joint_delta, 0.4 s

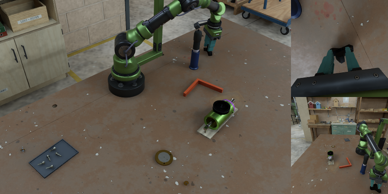R joints -54 50 41 83 -48 67 13, 63 498 48, -10 3 -99, -93 36 10, 33. Camera 884 -635 871, -58 49 -65, 65 76 0

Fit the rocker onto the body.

R502500501502502496501498
